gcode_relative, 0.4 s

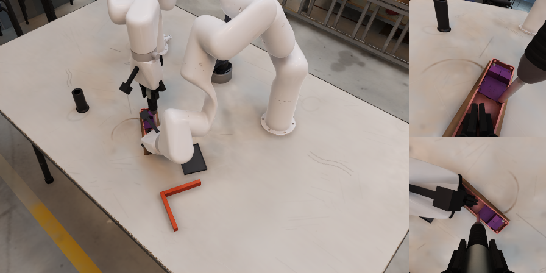R 385 28 187, -1 0 -100, 9 -100 0, 30. L 427 57 37, -23 -80 -56, -97 17 17, 3. Camera 933 750 1001, -49 -43 -76, -67 74 1

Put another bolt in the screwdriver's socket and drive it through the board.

T1 G91 G1 X0.0 Y0.0 Z0.0 A0.0 B0.0 C0.0 S0.0
T2 G91 G1 X0.0 Y0.0 Z0.0 A0.0 B0.0 C0.0 S6.4
